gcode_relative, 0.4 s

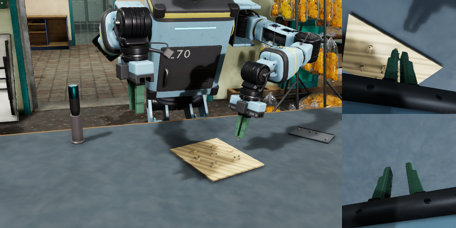R 681 -321 238, 1 0 -100, 96 27 1, 26. L 518 49 64, 4 -21 -98, 84 54 -8, 6. Base. Camera 1534 -445 513, -92 23 -32, 24 97 0

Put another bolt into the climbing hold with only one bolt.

T2 G91 G1 X18.0 Y-64.2 Z-9.1 A-10.3 B-10.1 C-0.8 S3.4
